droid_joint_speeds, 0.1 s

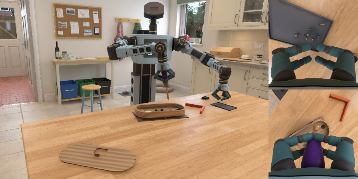R joints 78 35 -73 91 91 -91 -2, 495 -98 959, -8 23 -97, 57 81 15, 1, tips 19 -9 107, 19 9 107, -19 11 107, -19 -11 107. L joints 28 60 -38 91 65 -83 54, 457 382 783, 1 -3 -100, -82 -57 1, 7, tips 19 12 109, 19 -12 109, -19 -12 109, -19 12 109. Torso joints 684. Base. Camera 1621 -702 1228, -91 32 -25, 33 94 2

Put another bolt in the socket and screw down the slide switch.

[0.15, 0.01, -0.10, -0.50, -0.27, -0.22, -0.02, 1.00, 0.000, 0.000, 0.000, 0.000, 0.000, 0.000, 0.000, 0.000, 0.000, 0.000, 0.000, 0.000, 0.00, -0.01, 0.00, -0.02, -0.01, 0.01, -0.01, 0.93, 0.000, 0.000, 0.000, 0.000, 0.000, 0.000, 0.000, 0.000, 0.000, 0.000, 0.000, 0.000, 0.000, 0.000, 0.000, 0.00]
